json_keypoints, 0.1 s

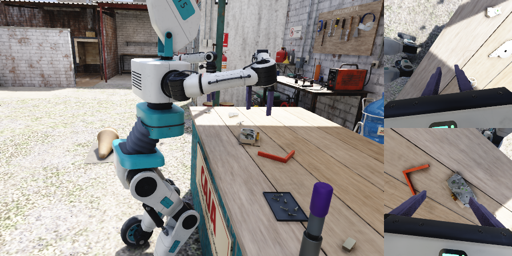R 494 -183 186, 5 0 -100, -8 100 -1, 128. L 460 227 165, 5 -1 -100, 90 44 4, 39. Base. Camera -339 -1135 479, 42 85 -31, 90 -43 3
{"right": {"points": [488.1, -183.0, 305.8, 500.1, -257.1, 186.5, 487.6, -109.6, 185.4]}, "left": {"points": [453.3, 227.7, 284.4, 486.4, 239.7, 165.9, 433.4, 213.4, 163.3]}, "base": [0.0, 0.0, 0.000]}

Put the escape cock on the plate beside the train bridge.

{"right": {"points": [476.2, -210.5, 305.8, 484.9, -284.3, 185.9, 480.1, -136.3, 186.0]}, "left": {"points": [464.5, 202.7, 284.4, 498.1, 212.8, 165.9, 443.8, 189.4, 163.3]}, "base": [1.5, -0.3, 0.005]}
